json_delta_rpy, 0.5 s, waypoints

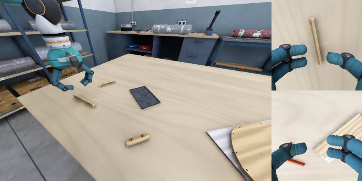R 340 -377 259, 0 0 -100, 0 100 0, 31, tips 0 -24 130, 12 23 131, -12 23 131. L 327 393 90, 0 0 -100, -98 21 0, 30, tips 0 24 129, 12 -23 131, -12 -23 131. Base. Head 30 36. Camera 184 44 291, 70 41 -59, 51 -86 0

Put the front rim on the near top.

{"right": {"position": {"x": 0.0, "y": 0.3, "z": -0.1}, "rotation": {"roll": 0.0, "pitch": 0.0, "yaw": -0.1}, "thumb": {"thumb_x": 0.0, "thumb_y": 0.2, "thumb_z": -0.1}, "index": {"index_x": 0.0, "index_y": -0.1, "index_z": 0.1}, "middle": {"middle_x": 0.0, "middle_y": -0.1, "middle_z": 0.1}}, "left": {"position": {"x": 0.1, "y": -3.8, "z": -41.2}, "rotation": {"roll": 0.1, "pitch": -0.1, "yaw": 13.2}, "thumb": {"thumb_x": 0.0, "thumb_y": -0.2, "thumb_z": 0.1}, "index": {"index_x": 0.0, "index_y": 0.1, "index_z": 0.1}, "middle": {"middle_x": 0.0, "middle_y": 0.1, "middle_z": 0.1}}, "head": {"pan": -0.1, "tilt": 0.0}}
